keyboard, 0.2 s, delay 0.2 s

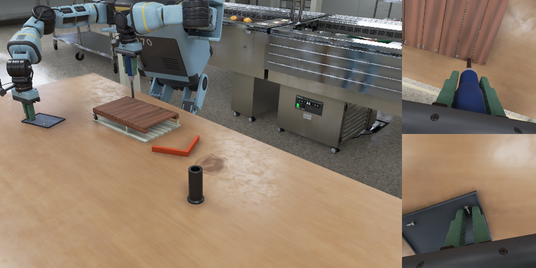R -705 604 1387, 0 100 1, -85 0 52, 12. L -294 439 1481, 0 100 0, -80 0 61, 34. Base. Camera 619, 0 44 90, 100 0 0

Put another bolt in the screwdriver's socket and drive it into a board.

R> x9 L> f1 x14
